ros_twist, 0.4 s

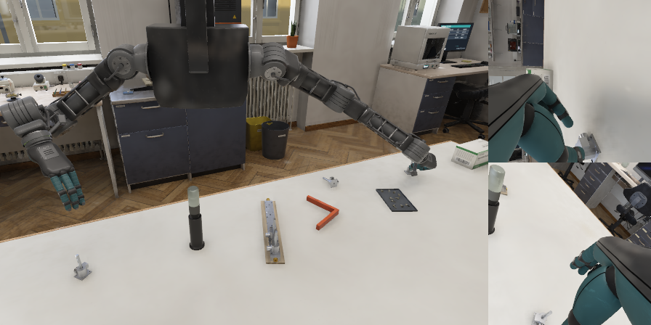R 440 -331 233, 0 0 -100, 70 72 0, 96, tips 15 -12 123, 21 106 124, 4 106 125, -13 107 122. L 23 910 44, -72 6 -69, -9 -100 1, 17, tips 15 -24 124, 15 -69 125, 6 -44 74, -10 -41 66. Base. Camera 1151 65 685, -88 7 -46, 8 100 1

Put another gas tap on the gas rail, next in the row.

right_twist: {linear: {x: 0.000, y: 0.000, z: 0.000}, angular: {x: 0.00, y: 0.00, z: 0.00}}
right_gripper: {position: 0.096}
right_thumb: {thumb_x: 0.000, thumb_y: 0.000, thumb_z: 0.000}
right_index: {index_x: 0.000, index_y: 0.000, index_z: 0.000}
right_middle: {middle_x: 0.000, middle_y: 0.000, middle_z: 0.000}
right_ring: {ring_x: 0.000, ring_y: 0.000, ring_z: 0.000}
left_twist: {linear: {x: -0.041, y: 0.004, z: -0.038}, angular: {x: 0.00, y: -0.01, z: -0.01}}
left_gripper: {position: 0.017}
left_thumb: {thumb_x: 0.000, thumb_y: 0.000, thumb_z: 0.000}
left_index: {index_x: 0.000, index_y: 0.000, index_z: 0.000}
left_middle: {middle_x: 0.000, middle_y: 0.000, middle_z: 0.000}
left_ring: {ring_x: 0.000, ring_y: 0.000, ring_z: 0.000}
cmd_vel: {linear: {x: 0.000, y: 0.000}, angular: {z: 0.000}}
